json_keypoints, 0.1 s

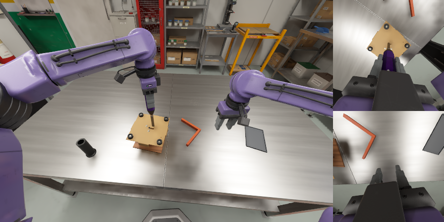R 441 -261 174, 1 0 -100, 1 -100 0, 40. L 512 47 260, 0 -1 -100, -97 -25 0, 34. Base. Head -3 45. Camera 132 -4 585, 71 -3 -71, -5 -100 0
{"right": {"points": [440.7, -261.4, 293.5, 441.1, -231.2, 173.6, 441.7, -290.8, 173.5]}, "left": {"points": [512.5, 47.8, 379.9, 486.5, 40.3, 260.0, 538.4, 53.9, 259.9]}, "base": [0.0, 0.0, 0.000], "head": [-0.046, 0.786]}

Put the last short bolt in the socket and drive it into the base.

{"right": {"points": [440.4, -261.4, 293.6, 440.9, -231.2, 173.7, 441.5, -290.8, 173.5]}, "left": {"points": [511.5, 47.7, 375.8, 490.5, 41.5, 255.8, 532.7, 52.5, 255.8]}, "base": [0.0, 0.1, 0.000], "head": [-0.049, 0.786]}
